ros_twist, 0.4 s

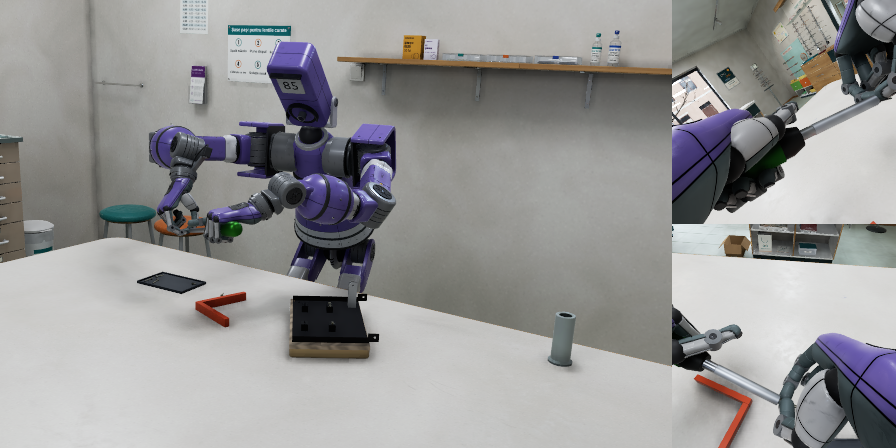R 660 -90 921, -2 49 -87, 87 -42 -26, 0, tips 17 41 105, 20 53 108, 7 45 63, -10 43 56. L 743 10 911, 28 -29 -91, -67 62 -40, 0, tips 65 -96 79, 21 -31 72, 5 -28 60, -11 -25 55. Base. Camera 2004 725 1324, -92 -31 -23, -33 94 4

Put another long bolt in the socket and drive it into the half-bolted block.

right_twist: {linear: {x: -0.011, y: -0.020, z: -0.004}, angular: {x: 0.00, y: 0.00, z: 0.00}}
right_gripper: {position: 0.000}
right_thumb: {thumb_x: -0.005, thumb_y: -0.020, thumb_z: 0.012}
right_index: {index_x: -0.003, index_y: 0.015, index_z: 0.011}
right_middle: {middle_x: 0.000, middle_y: 0.000, middle_z: -0.001}
right_ring: {ring_x: 0.000, ring_y: 0.000, ring_z: 0.000}
left_twist: {linear: {x: 0.000, y: 0.000, z: 0.000}, angular: {x: 0.00, y: 0.00, z: 0.00}}
left_gripper: {position: 0.000}
left_thumb: {thumb_x: 0.000, thumb_y: 0.000, thumb_z: 0.000}
left_index: {index_x: 0.000, index_y: 0.000, index_z: 0.000}
left_middle: {middle_x: 0.000, middle_y: 0.000, middle_z: 0.000}
left_ring: {ring_x: 0.000, ring_y: 0.000, ring_z: 0.000}
cmd_vel: {linear: {x: 0.000, y: 0.000}, angular: {z: 0.000}}
